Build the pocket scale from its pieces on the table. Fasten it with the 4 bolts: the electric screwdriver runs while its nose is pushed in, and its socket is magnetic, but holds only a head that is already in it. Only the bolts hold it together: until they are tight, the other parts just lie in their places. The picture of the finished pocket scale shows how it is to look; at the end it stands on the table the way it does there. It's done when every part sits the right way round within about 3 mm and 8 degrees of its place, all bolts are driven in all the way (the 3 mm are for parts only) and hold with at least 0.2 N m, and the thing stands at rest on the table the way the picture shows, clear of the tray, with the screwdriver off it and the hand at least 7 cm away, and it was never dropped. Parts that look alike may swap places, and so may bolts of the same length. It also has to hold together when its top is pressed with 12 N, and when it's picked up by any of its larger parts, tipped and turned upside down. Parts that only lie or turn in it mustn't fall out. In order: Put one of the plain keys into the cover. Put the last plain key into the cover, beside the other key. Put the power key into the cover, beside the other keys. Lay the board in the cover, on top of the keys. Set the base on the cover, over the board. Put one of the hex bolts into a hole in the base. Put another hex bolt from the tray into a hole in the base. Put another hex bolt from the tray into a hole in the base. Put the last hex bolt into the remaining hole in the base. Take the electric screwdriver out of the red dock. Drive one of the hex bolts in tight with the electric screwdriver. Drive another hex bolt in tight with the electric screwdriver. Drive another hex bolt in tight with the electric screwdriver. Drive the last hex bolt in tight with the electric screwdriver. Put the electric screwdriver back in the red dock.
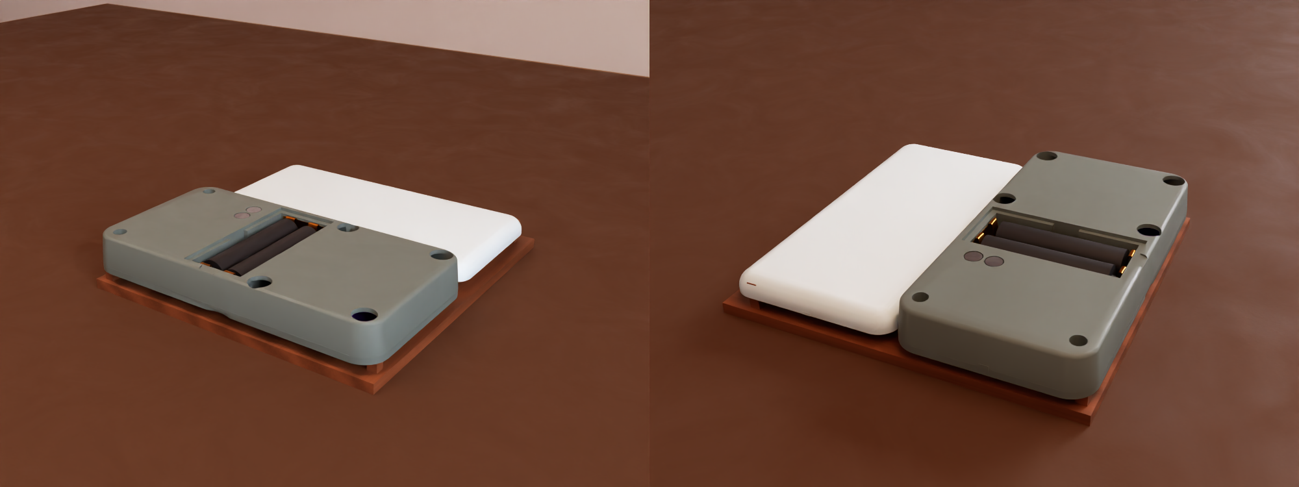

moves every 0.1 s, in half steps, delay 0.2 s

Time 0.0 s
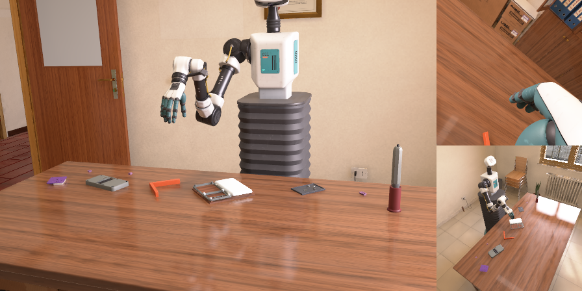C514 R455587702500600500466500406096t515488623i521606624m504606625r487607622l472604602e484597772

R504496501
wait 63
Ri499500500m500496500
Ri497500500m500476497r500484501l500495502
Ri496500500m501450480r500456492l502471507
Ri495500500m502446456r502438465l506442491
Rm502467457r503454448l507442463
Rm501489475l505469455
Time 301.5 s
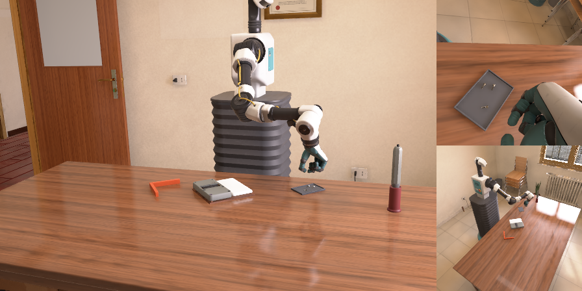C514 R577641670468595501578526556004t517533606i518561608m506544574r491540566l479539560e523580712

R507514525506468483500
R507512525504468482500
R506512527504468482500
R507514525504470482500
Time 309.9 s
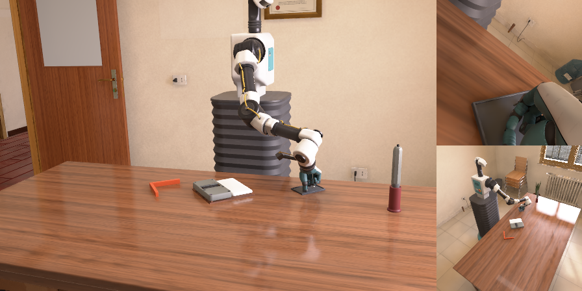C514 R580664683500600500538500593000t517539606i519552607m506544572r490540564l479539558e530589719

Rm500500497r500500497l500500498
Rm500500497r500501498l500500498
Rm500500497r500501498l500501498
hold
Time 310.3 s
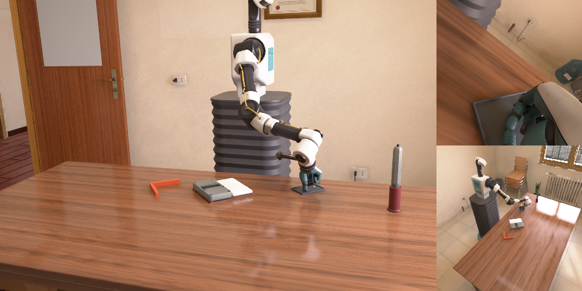C514 R580664683500600500538500593000t517539606i520552608m506544568r490540560l479539555e530589719

Ri500497498r499501499
Rt501503499l500501499
hold
hold
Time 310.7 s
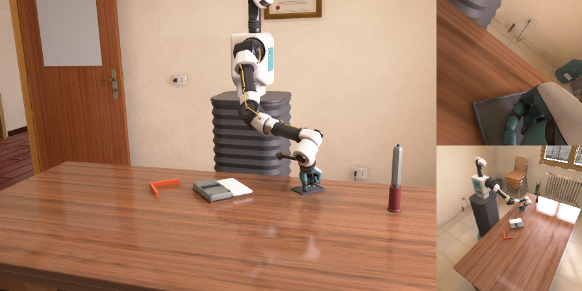C514 R580664683500600500538500593000t517539606i519552607m507544566r490541559l479540553e530589719

hold
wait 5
Rt500502499
hold
hold
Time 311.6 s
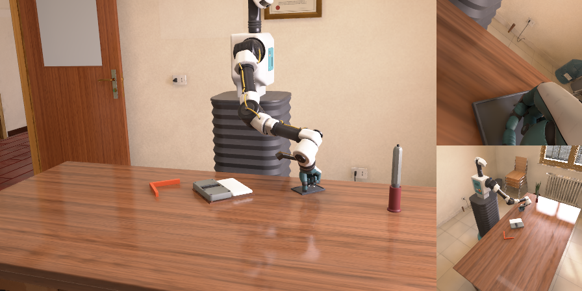C514 R580664683500600500538500593000t518539606i519552607m507544566r490541558l478541553e530589719

hold
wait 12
Rt500502500
hold
hold
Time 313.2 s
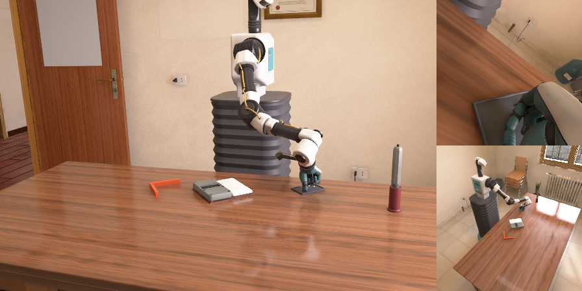C514 R580664683500600500538500593000t518539606i519552607m507544566r490541558l478541553e530589719

Ri501496498
hold
hold
hold
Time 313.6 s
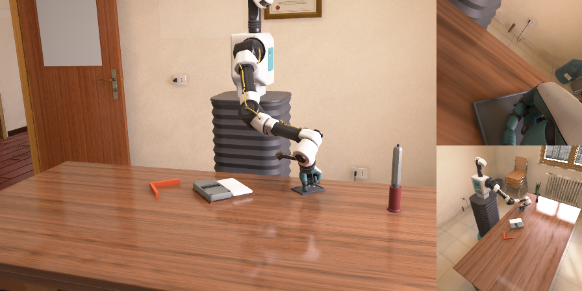C514 R580664683500600500538500593000t518539606i519552608m507544566r490541558l478541553e530589719

hold
hold
R498482502
R496454499
R496432497498504502500
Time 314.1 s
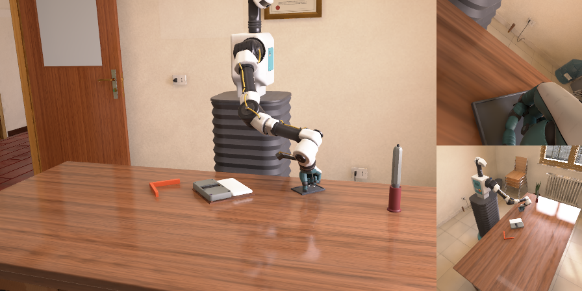C514 R580664683500600500538500593000t518539606i520552608m507544566r490541558l478541553e530589719

R498424498497508504500
R500438498497516508500
R507466495496524512500
R511488491496530516500
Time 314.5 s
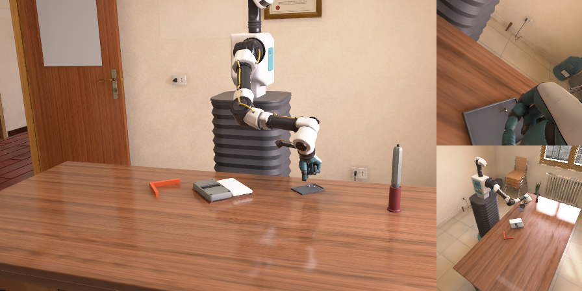C514 R579653682499600499540501591000t518539606i520552608m507544566r490541558l478541553e522585716

R514494490494534515500
R514494490494534515500
R512494489494534513500
R513494492494534511500
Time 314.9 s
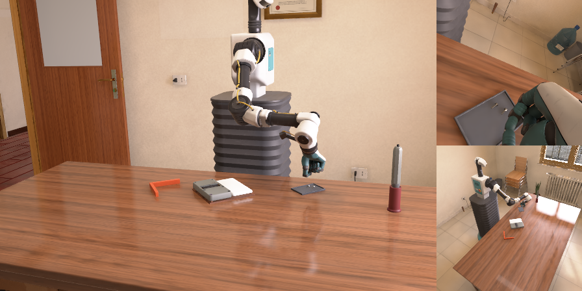C514 R581649680487599497560510579000t518539606i520552608m507544566r490541558l478541553e520584715

R513494492495534509500
R513492492495534509500
R515490492493534509500
R515490492493536507500
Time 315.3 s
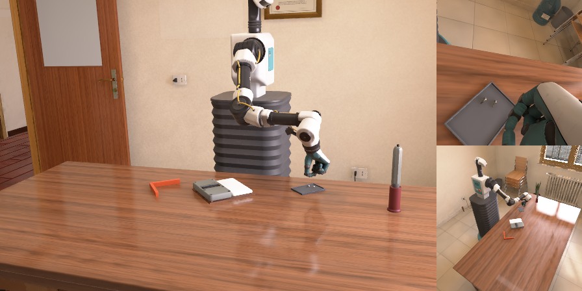C514 R583648677478597498577519561000t518539606i520552608m507544566r490541558l478541553e521584715

R515490492495536505500
R517488490495536503500
R519486491495536503500
R519486491495536503500
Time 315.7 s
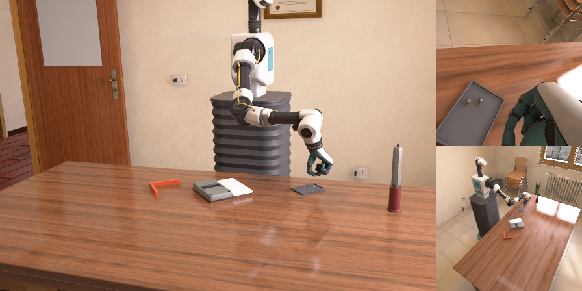C514 R586646675473596501589525538000t518539606i520552608m507544566r490541558l478541553e521585716

R521486491496536501500
R521484491496536499500
R521484491496536497500
R522484489498536498500
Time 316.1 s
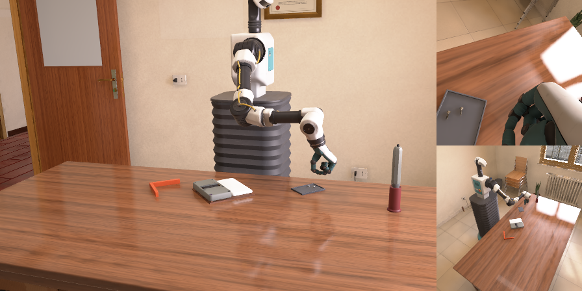C514 R591644673472596506595527513000t518539606i520552608m507544566r490541558l478541553e521586716

R522484489499536496500
R522482489497536494500t501502499
R521480491497536494500
R523478491499536492500
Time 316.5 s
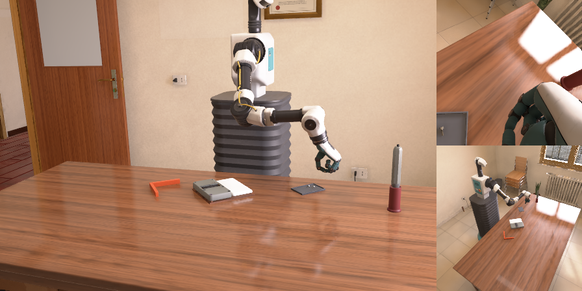C514 R595641671476596511596525490000t518539606i520552608m507544566r490541558l478541553e522586717

R523476491499536490500
R514482490501536494500
R497494490502534500500
R484504488503534505500
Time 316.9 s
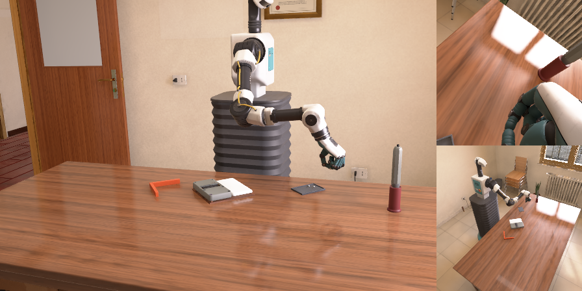C514 R600637668486598516590519461000t518539606i520552608m507544566r490541558l478541553e521586717

R469512488503534508500
R463514487503534510500
R463512489503536510500
R463510487503536510500
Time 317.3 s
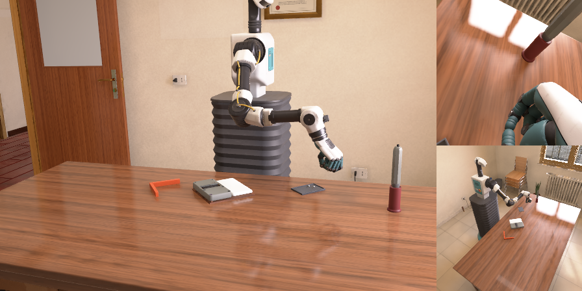C514 R596639666487597522577524441000t518539606i520552608m507544566r490541558l478541553e520587718

R464510485501534510500
R462510483501536510500
R464510483499536508500
R462510483497536508500
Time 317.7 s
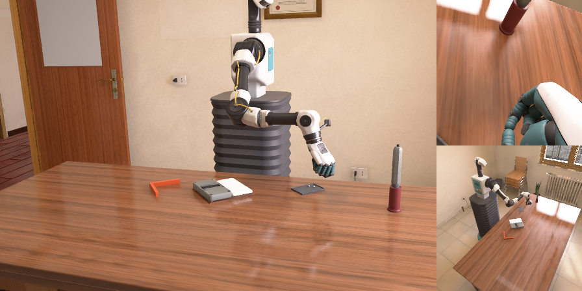C514 R589642663487595527557529423000t518539606i520552608m507544566r490541558l478541553e517586718

R462508483497536508500
R462506483495534507500t500502499
R462506483495536507500
R462504483493536505500
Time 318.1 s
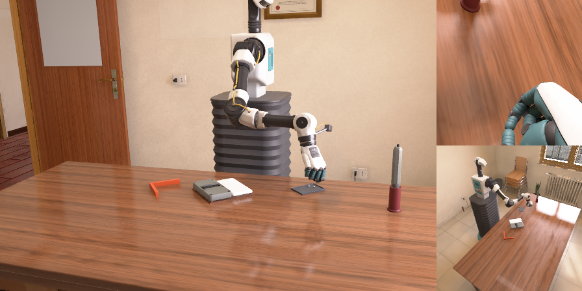C514 R581644658490595529533531411000t518539606i520552608m507544566r490541558l478541553e515586718

R462502481491536505500
R462502483491534505500
R462502483491534505500
R462500483489534505500
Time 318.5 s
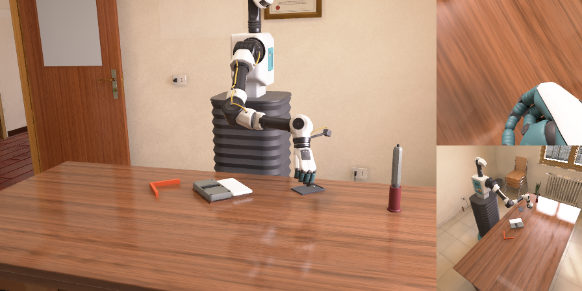C514 R573646654493596526507527404000t518539606i520552608m507544566r490541558l478541553e512585718

R462498483487534504500
R462496483485534504500
R462494483486534502500
R462494483486534502500
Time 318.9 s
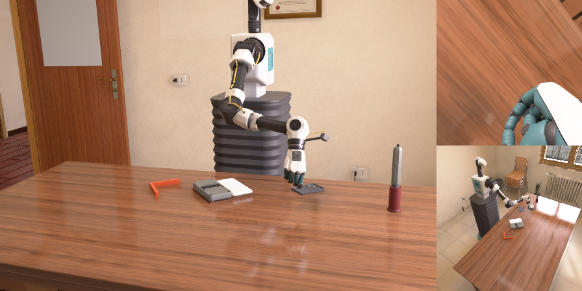C514 R565646650497598520482519403000t518539606i520551608m507544566r490541558l478541553e510585718

R462492483484532502500
R466492483484530502500
R470492484486524500500
R476492487488520500500
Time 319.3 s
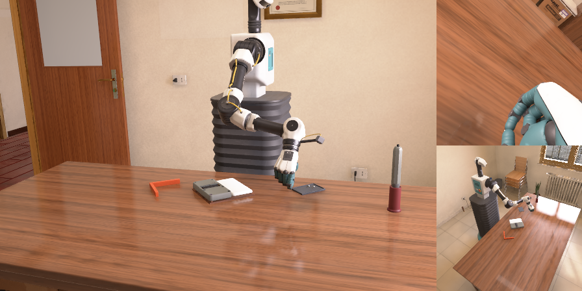C514 R557646645499600509459508409000t518539606i520551608m507544566r490541558l478541553e508584718

R479492491490516501500
R486494496492512501500
hold
R500496502
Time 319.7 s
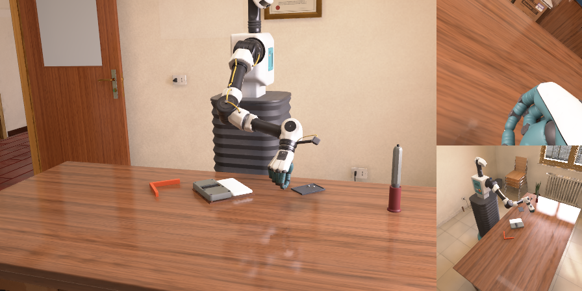C514 R552645642500600501447501415000t518539606i520551608m507544566r490541558l478541553e506583718

hold
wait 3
B497502497
B487508489
B473515478
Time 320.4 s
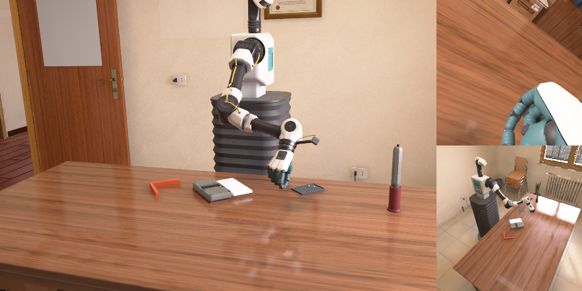C514 R551645642500600500446500416000t518539606i520551608m507544566r490541558l478541553e506583719

B461522468
B454527462
B453529461
B456527463
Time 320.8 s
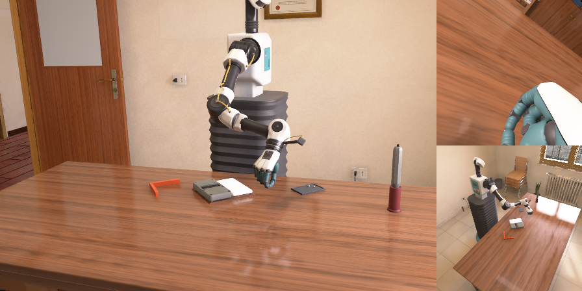C514 R534646650499600500441500419000t518539606i520551608m507544566r490541558l478541553e492583730

B464522469
Ri500497497 B475515478
B489507490
hold
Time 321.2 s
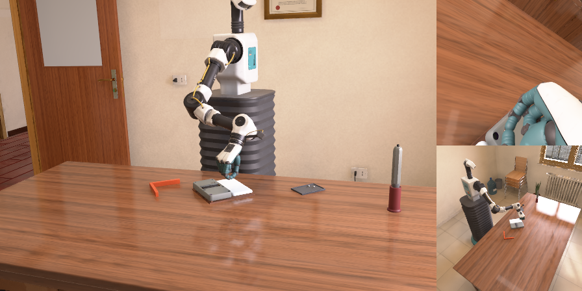C514 R502644672500600499433500426000t518539606i520551608m507544566r490541558l478541553e471584755

hold
Rt500503498i500499500
hold
hold
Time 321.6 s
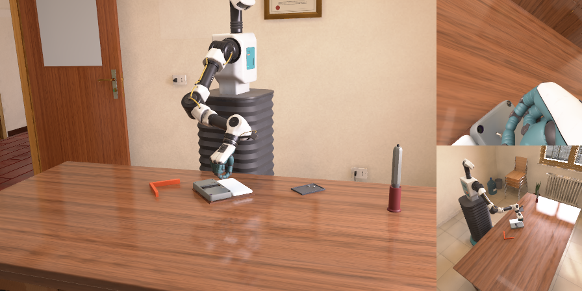C514 R499645674500600500431500428000t518539606i520550606m507544566r490541558l478541553e469584759

Ri500498500
hold
Rt500503499
hold
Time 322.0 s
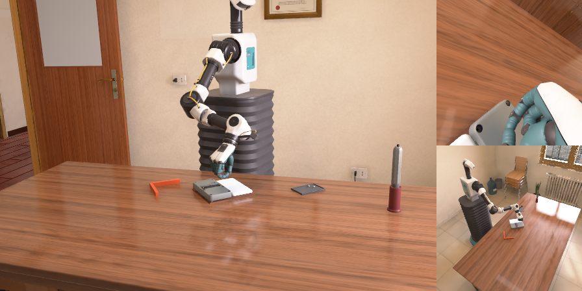C514 R498645675500600500431500427000t518540605i519551607m507544566r490541558l478541553e468583759

hold
Ri500498499
hold
hold
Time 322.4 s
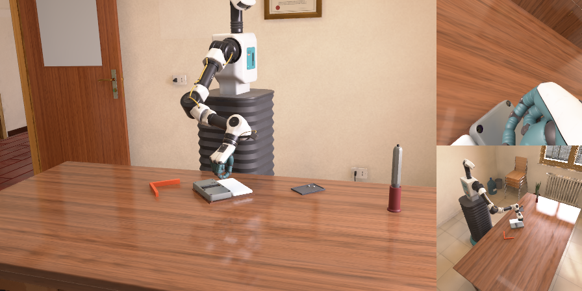C514 R498645674500600500431500427000t518540606i519550607m507544565r490541558l478541553e468583759

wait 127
R505492511500496500500i500499499
R513488524500488500500t500499500i500503500m500500502r500500502l500500502
R518484535500482500500t500494501i499508501m500500507r500500504l501498505
R519482539500480500500t500493501i499509501m500500507r500499503l500499503
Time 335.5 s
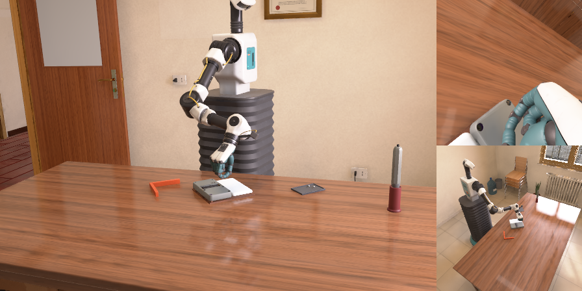C514 R499644676500600500433500426000t518540606i519551607m507544566r490541558l478541553e467583759

R517482537500482500500t500495500r500500502l500500502
R518486533500484500500m500500502r500500502l500500502
R513490522500490500500m500500502
Rr500500502
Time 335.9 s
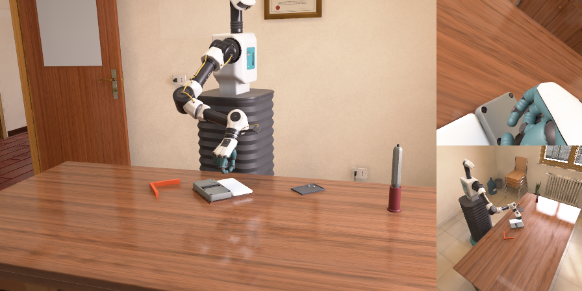C514 R502642682499600499442499418002t518534607i518559608m507544573r490541562l478540556e459578760

R504496503r500500502l500500501
hold
Rr500499501
Rr500499501l501499501
hold
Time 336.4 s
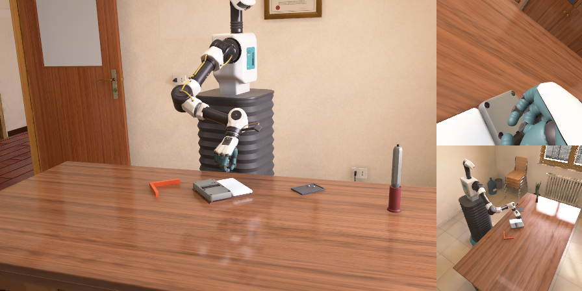C514 R504641685500600499446499416003t518534606i518560608m507544574r490540566l478540559e457576760

B500500492
B501500475
B502501458
B503501449
B503501449
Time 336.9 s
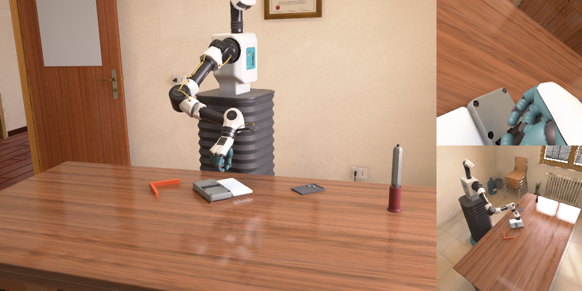C514 R496641686499600499442499419003t518534606i518560608m507544574r490540566l479539560e454576762

B502500458
B501500474
hold
hold
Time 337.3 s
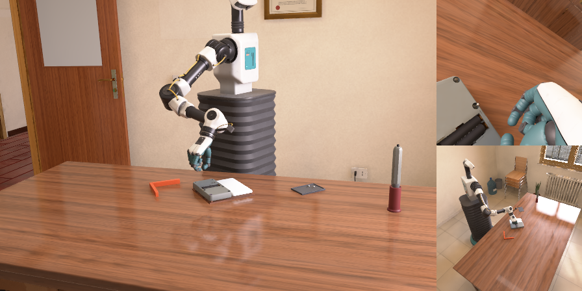C514 R476641691500600499432499427003t518534606i518560608m507544574r490540566l479539560e443576772

hold
hold
hold
hold
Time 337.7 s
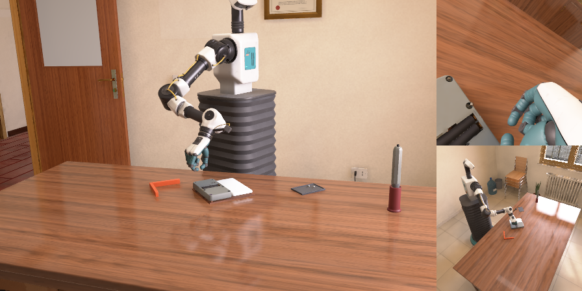C514 R474641691500600499431499428003t518534606i518560608m507544574r490540566l479539560e442576774

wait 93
R502498500500502500500t499496500i499504500
R503502496500510500500
R501508490500518500500t500497500
R502514486500526500500
R504516484500530500500
